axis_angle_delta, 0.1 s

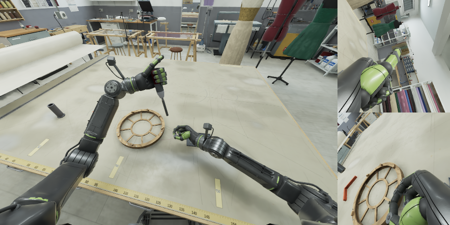R 437 -19 875, 5 96 -27, 96 -12 -25, 0, tips 19 41 106, 20 53 107, 6 45 63, -10 43 56, -22 42 51. L 510 0 1176, -36 -87 35, -89 43 15, 0, tips 65 -95 79, 23 -33 65, 5 -31 66, -11 -31 66, -29 -45 76. Base. Head 0 45. Camera 104 -1 1366, 70 0 -71, 0 -100 0

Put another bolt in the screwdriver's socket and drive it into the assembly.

right position: -0.1 0.6 0.1; rotation: 0.31 0.04 -0.95 8.0; thumb: 0.1 0.5 -0.3; index: 0.1 -0.5 -0.3; middle: 0.0 0.0 0.1; ring: 0.0 0.0 0.0; little: 0.1 -0.1 0.1
left position: 0.0 0.0 0.1; rotation: 0.98 -0.19 0.08 0.2; thumb: -0.1 -0.1 0.0; index: 0.0 -0.3 -0.4; middle: 0.0 -0.4 -0.7; ring: 0.0 -0.3 -0.6; little: 0.0 0.0 -0.2
base: 0.0 0.0 0.0
